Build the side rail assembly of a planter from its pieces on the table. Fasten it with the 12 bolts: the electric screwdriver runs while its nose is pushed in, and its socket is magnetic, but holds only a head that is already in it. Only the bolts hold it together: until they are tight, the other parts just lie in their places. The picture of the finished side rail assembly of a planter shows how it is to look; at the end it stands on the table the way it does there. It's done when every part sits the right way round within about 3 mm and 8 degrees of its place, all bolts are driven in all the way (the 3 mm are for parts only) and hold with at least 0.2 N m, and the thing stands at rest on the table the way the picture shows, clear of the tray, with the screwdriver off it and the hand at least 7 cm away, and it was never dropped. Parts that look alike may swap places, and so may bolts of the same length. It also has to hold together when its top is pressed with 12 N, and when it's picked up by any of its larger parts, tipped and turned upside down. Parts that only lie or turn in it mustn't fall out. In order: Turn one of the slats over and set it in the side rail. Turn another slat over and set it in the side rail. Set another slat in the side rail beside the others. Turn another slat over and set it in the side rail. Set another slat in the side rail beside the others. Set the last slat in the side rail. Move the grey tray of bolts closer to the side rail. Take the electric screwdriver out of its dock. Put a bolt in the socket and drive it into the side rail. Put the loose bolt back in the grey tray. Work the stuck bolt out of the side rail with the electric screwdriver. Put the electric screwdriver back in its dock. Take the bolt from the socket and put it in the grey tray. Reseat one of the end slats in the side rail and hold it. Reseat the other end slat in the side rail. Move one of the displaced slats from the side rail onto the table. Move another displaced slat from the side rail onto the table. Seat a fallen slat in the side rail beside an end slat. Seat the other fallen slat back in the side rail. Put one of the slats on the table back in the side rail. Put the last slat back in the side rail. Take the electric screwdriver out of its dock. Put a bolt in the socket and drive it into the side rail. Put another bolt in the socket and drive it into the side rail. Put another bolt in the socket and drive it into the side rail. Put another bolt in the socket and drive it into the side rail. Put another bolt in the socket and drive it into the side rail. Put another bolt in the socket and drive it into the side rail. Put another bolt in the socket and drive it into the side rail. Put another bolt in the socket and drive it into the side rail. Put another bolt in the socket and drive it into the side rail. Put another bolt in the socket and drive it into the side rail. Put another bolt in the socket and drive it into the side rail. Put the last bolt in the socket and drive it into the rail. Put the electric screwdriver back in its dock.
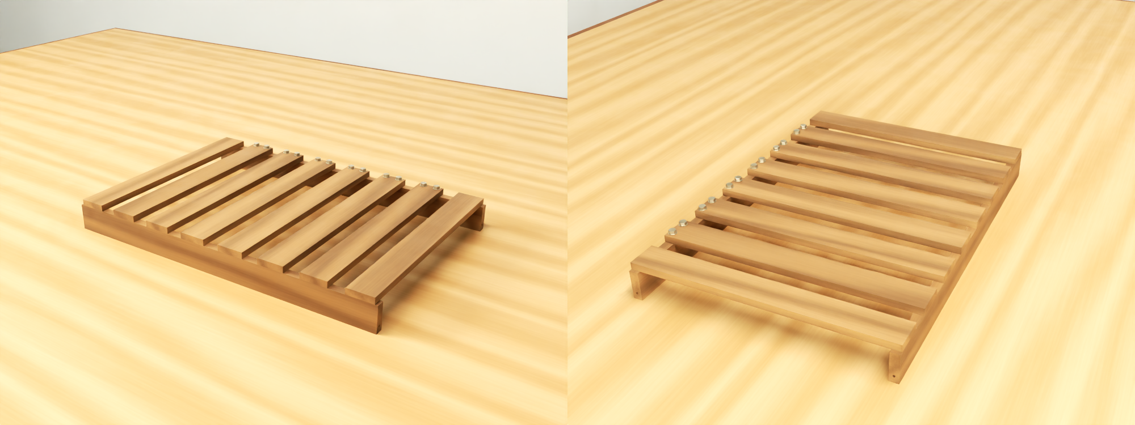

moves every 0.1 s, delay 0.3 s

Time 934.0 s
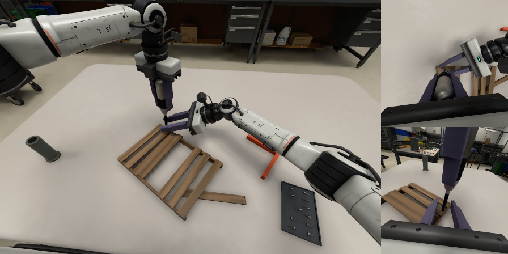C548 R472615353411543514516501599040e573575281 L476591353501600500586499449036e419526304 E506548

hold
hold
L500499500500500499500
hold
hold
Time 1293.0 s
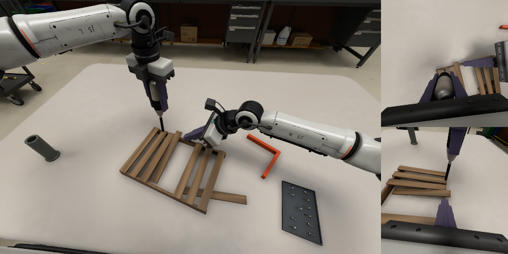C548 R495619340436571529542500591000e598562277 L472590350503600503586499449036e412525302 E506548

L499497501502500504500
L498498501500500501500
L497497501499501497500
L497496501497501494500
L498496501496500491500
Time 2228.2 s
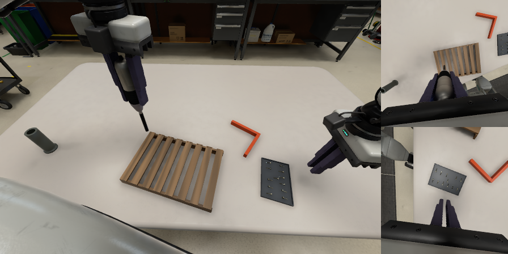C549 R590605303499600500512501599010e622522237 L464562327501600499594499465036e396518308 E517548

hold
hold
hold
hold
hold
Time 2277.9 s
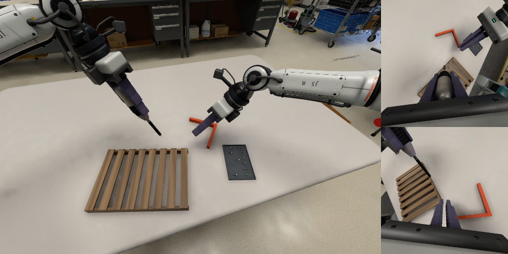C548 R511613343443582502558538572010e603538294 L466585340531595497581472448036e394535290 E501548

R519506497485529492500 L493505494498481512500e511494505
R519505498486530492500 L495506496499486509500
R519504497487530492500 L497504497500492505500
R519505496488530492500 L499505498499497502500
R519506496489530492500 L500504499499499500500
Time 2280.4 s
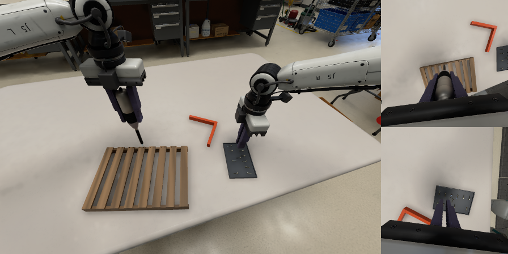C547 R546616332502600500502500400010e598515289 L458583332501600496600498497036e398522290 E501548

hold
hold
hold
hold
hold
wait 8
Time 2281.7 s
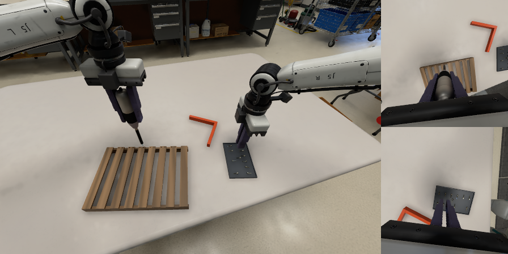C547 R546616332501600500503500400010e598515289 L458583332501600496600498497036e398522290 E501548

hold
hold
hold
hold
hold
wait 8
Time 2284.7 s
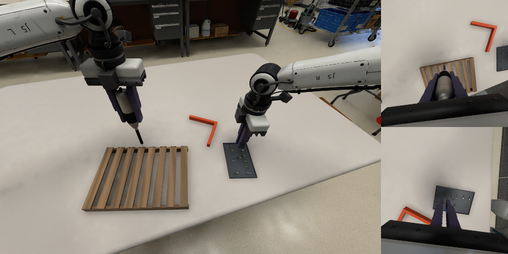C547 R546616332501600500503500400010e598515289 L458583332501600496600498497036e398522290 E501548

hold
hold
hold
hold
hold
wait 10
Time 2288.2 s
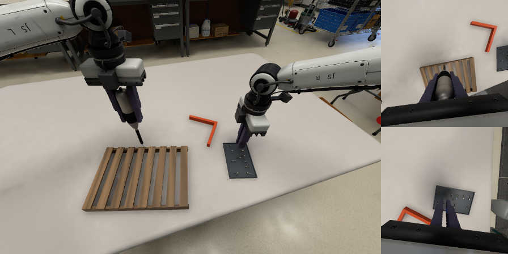C547 R546616332501600500503500400010e598515289 L458583332501600496600498497036e398522290 E501548

hold
hold
hold
hold
hold
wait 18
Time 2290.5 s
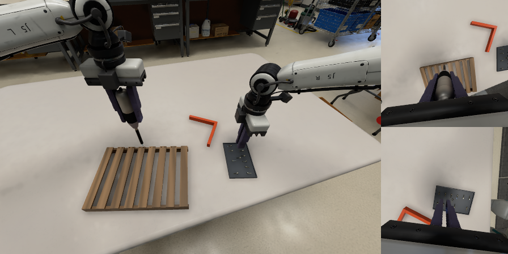C547 R546616332501600500503500400010e598515289 L458583332501600496600498497036e398522290 E501548

hold
hold
hold
hold
hold
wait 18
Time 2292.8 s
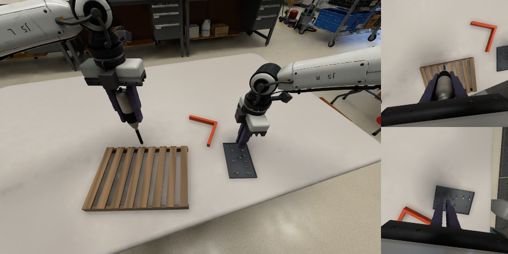C547 R546616332501600500503500400010e598515289 L458583332501600496600498497036e398522290 E501548

hold
hold
hold
hold
hold
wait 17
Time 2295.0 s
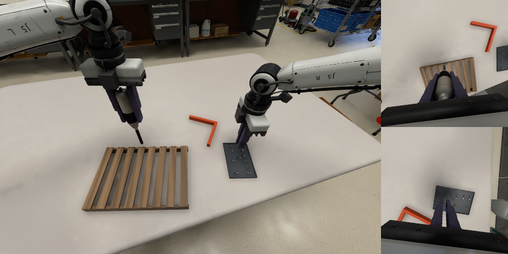C547 R546616332501600500503500400010e598515289 L458583332501600496600498497036e398522290 E501548

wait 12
R501504499
R502509499
R503516500500499500500
R504521501
R504519500500499500500
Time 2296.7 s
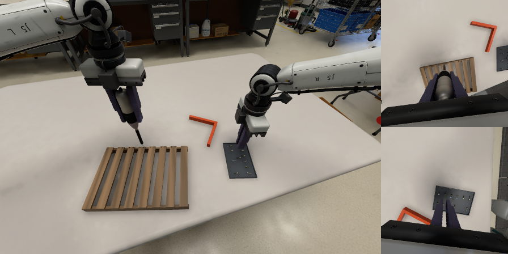C547 R546617332502600500503500400010e598515289 L458583332501600496600498497036e398522290 E501548

R502514500e503512501
R501508500
R501504500e504509500
hold
hold
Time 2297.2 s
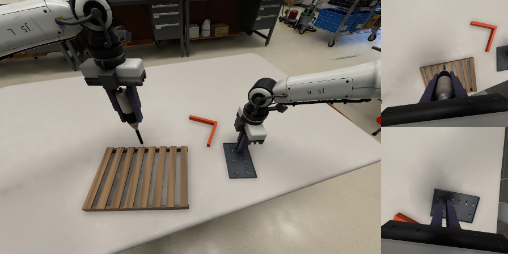C547 R547626332501600500504500400010e598521290 L458583332501600496600498497036e398522290 E501548

hold
R499500499500500500491
hold
hold
R500501500
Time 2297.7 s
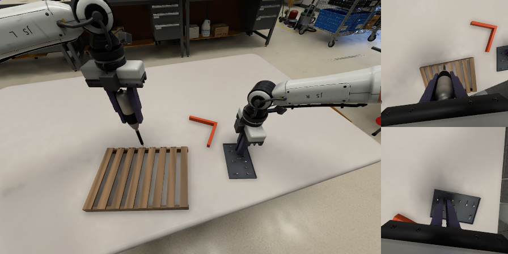C547 R547628332502600500504500400010e599524290 L458584332501600496600498497036e397523290 E501548

hold
hold
hold
hold
hold
hold
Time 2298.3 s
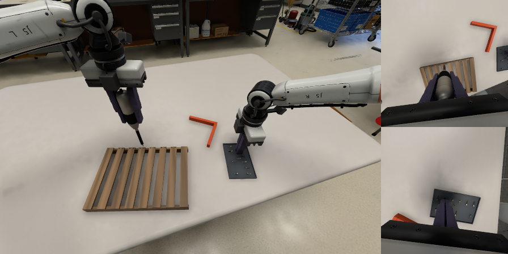C547 R547628332501600500504500400002e599524290 L458584332501600496600498497036e397523290 E501548

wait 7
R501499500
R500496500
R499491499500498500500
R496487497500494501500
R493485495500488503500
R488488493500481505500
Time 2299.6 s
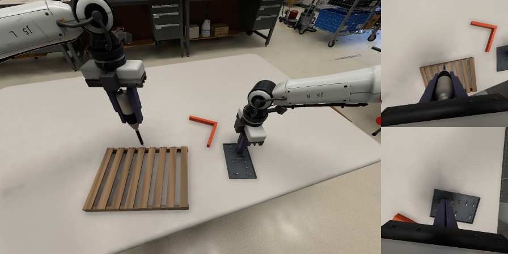C547 R547627332501600500504500400002e599524290 L458584332501600496600498497036e397523290 E501548

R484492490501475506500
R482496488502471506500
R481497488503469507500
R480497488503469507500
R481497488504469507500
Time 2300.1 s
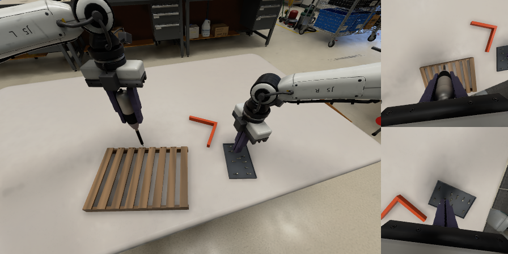C547 R542621329495600501532502405003e602522288 L458584332501600496600498497036e397523290 E501548

R481497488505469507500
R481497488506469507500
R481496488507469507500e503503498
R481496488507469507500
R482496488508470507500
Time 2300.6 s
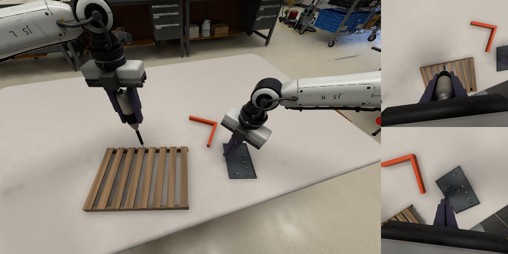C547 R532619322482598501578515440002e605525287 L458584332501600496600498497036e397523290 E501548

R481497488509470508500
R481496488510470508500
R481496488510470507500
R481496488511471507500
R481497488512471507500e500504500
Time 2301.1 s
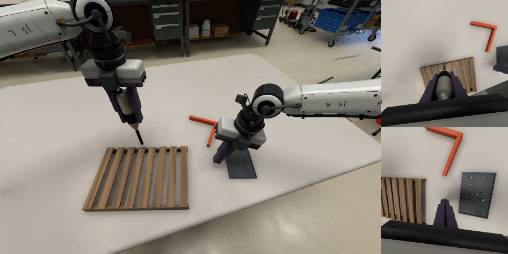C547 R523617315468595501595532496002e607528286 L458584332501600496600498497036e397523290 E501548

R481497488513471507500
R480496488514472507500
R481495487514472508500
R481495487515472508500
R481496488516473507500
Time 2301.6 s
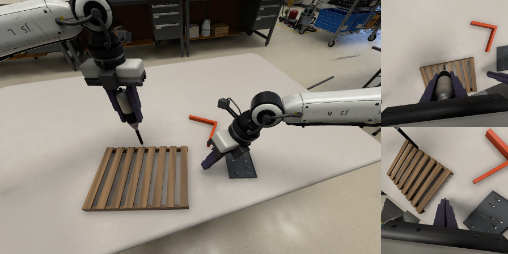C547 R513615309456590500576537554002e608530285 L458583332501600496600498497036e398522290 E501548

R481497488516474507500
R482497488516475507500e498504502
R484498489516476507500
R487503491514481506500
R490508493510486504500
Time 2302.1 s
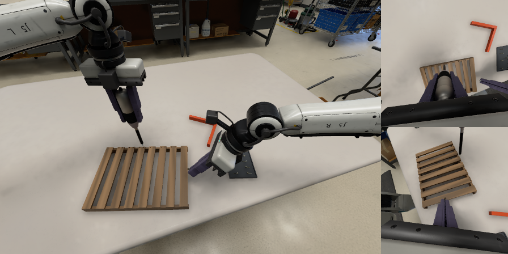C547 R502613303445583499532522592002e608535285 L458583332501600496600498497036e398522290 E501548

R494512495506492502500
R497513498
R499512499
R500509500500500500500
R500506500
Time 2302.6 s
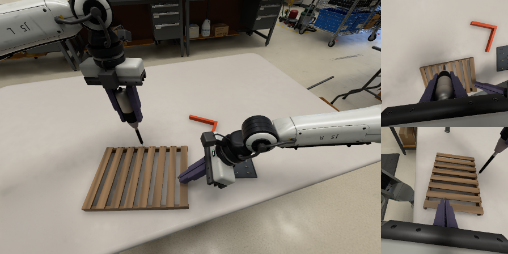C548 R494618299438578498500502600002e605541287 L456585332501600496600498497036e396525290 E501548

R501504500
hold
R501504500500500499500
hold
hold
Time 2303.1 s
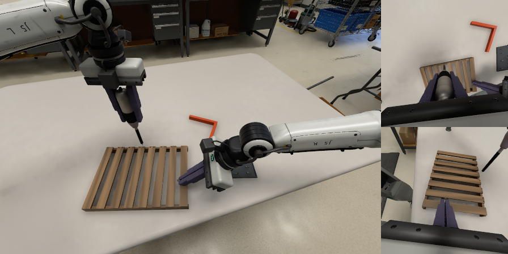C548 R493621299437578498499501600002e604543287 L456585332501600496600498497036e396525290 E501548

hold
hold
hold
hold
hold
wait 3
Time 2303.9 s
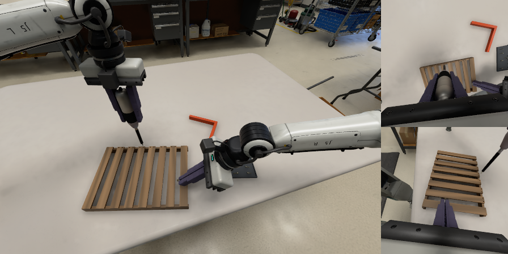C548 R493621299437578499499501600002e604543287 L456585332501600496600498497036e396525290 E501548

hold
hold
hold
hold
hold
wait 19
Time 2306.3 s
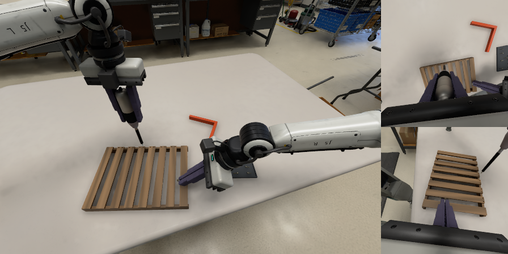C548 R493621299437578499499501600002e604543287 L456585332501600496600498497036e396525290 E501548

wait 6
R501505500
R501506500
R501508500
R501509500
R501510500
hold
hold
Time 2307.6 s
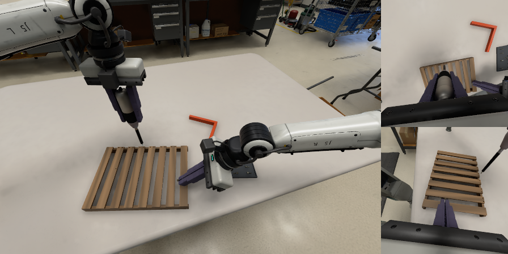C548 R493621299437578499499501600002e604543287 L456585332501600496600498497036e396525290 E501548

hold
hold
hold
hold
hold
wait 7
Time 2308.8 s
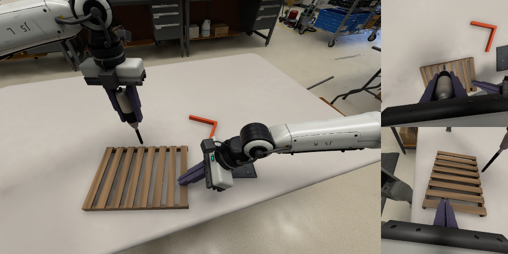C548 R493621299437577499499501600002e604544287 L456585332501600496600498497036e396525290 E501548

hold
hold
hold
hold
hold
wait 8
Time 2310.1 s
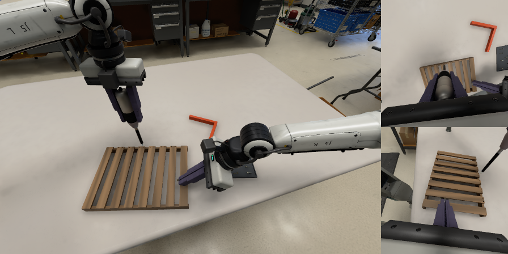C548 R493621299437577499499501600002e604544287 L456585332501600496600498497036e396525290 E501548

hold
hold
hold
hold
hold
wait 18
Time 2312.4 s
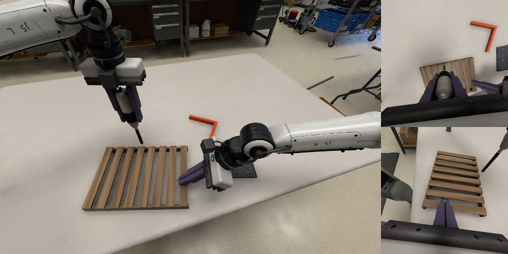C548 R493621299436577499499501600002e604544287 L456585332501600496600498497036e396525290 E501548

hold
hold
hold
hold
hold
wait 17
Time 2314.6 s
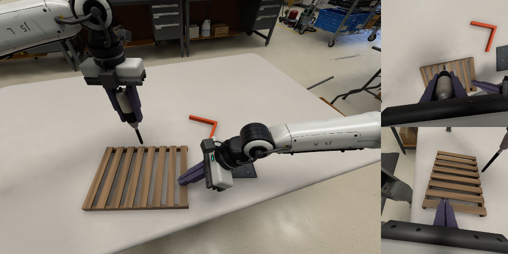C548 R493621299436577499499501600002e604544287 L456585332501600496600498497036e396525290 E501548

hold
hold
hold
hold
hold
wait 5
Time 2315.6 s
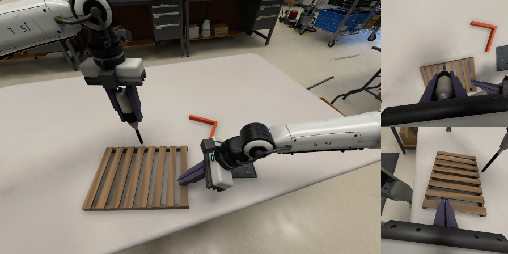C548 R493621299436577499499501600002e604544287 L456585332501600496600498497036e396525290 E501548

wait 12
R502510500 L499501501
L499504502
L499506502
L499507502
L499506501
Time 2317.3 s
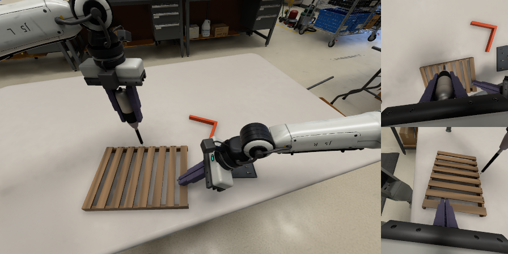C548 R493621299436577499499501600002e604544287 L455586332501600496600498497036e395525290 E501548

L499505501
L499503501
L500502501
hold
hold
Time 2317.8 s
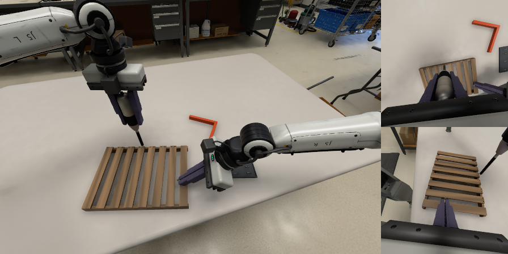C548 R493621300436577499499501600002e604544287 L455589332501600496600498497036e395527290 E501548

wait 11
L500500500
L500501501
L499503501
hold
hold
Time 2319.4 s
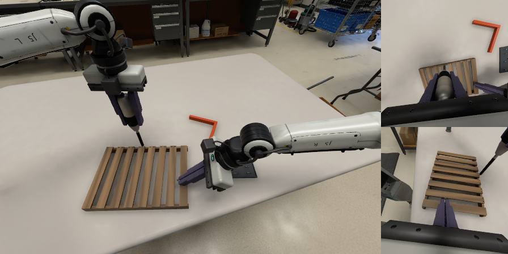C548 R493621300436577499499501600002e604544287 L455590332501600496600498497036e395527290 E501548

hold
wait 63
L501499500
L501500500
hold
L500501501
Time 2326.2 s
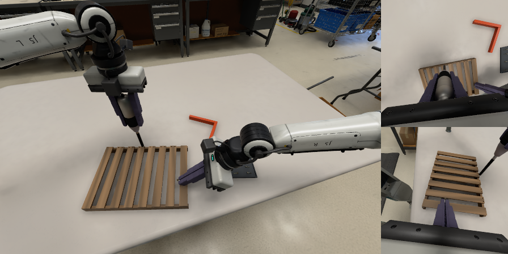C548 R493621300436577499499501600002e604544287 L455591332501600496600498497036e395527290 E501548

hold
L500500500
L500500500
hold
hold
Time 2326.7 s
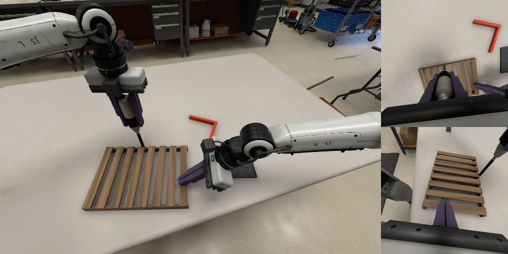C548 R493621300436577499499501600002e604544287 L455591332501600496600498497036e395527290 E501548

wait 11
L501500500
L501501500
hold
hold
hold
hold
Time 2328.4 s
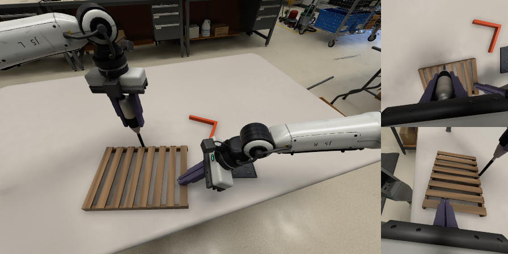C548 R493621300436577499499501600002e604544287 L455591332501600496600499497036e395528290 E501548

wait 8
L499502500
L499503500
L499504500
L499505500
hold
hold
L500504501
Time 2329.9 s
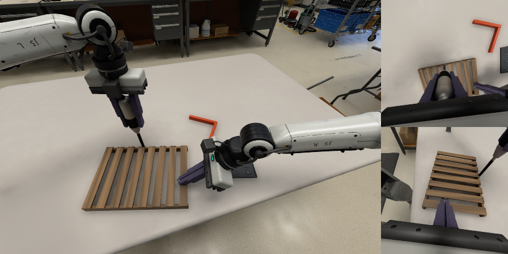C548 R493621300436577499499501600002e604544287 L455592332502600497600498497036e395528290 E501548

hold
hold
hold
L499504500
hold
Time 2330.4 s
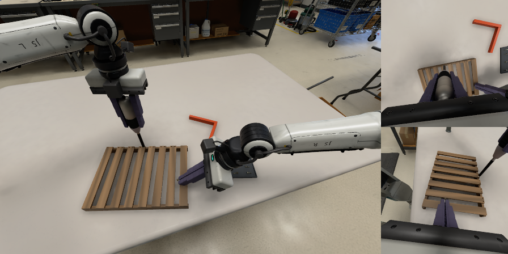C548 R493621300436577499499500600002e604544287 L455592333502600496600498497036e395528291 E501548

hold
hold
hold
L500501500
L500500501
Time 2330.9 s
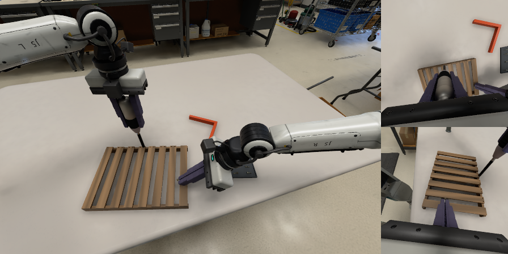C548 R493621300436577499499500600002e604544287 L455592332502600496600498497036e395528290 E501548

L500499501
hold
hold
hold
hold
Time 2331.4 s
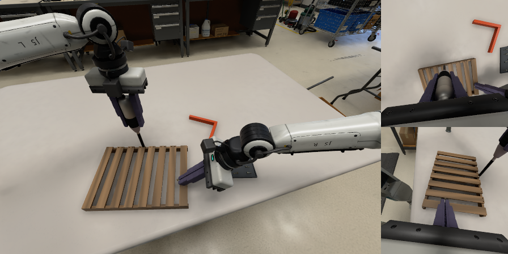C548 R493621300436577499499501600002e604544287 L455591333502600496600498497036e395528291 E501548

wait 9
L499499501
L499497501
L500496501
hold
L500501500
L500504500
hold
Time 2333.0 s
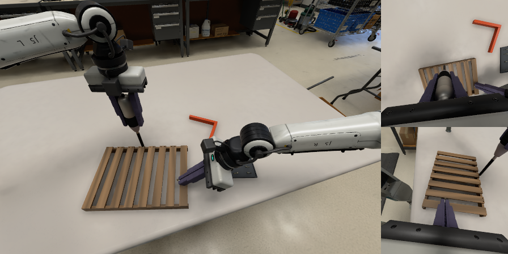C548 R493621300436577499499501600002e604544287 L455591332501600496600498497036e395527290 E501548

hold
L500501501
hold
hold
hold
hold
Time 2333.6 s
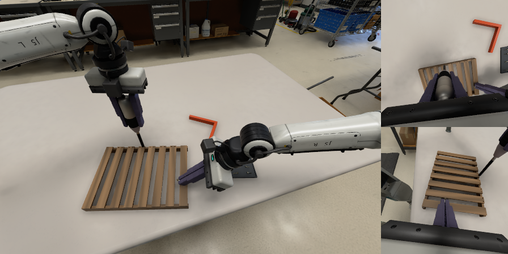C548 R493621300436577499499501600002e604544287 L455591332501600496600499497036e395528290 E501548

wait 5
L500500501
L500498501
L500497500
hold
L500500501
L500502501
L500503501
hold
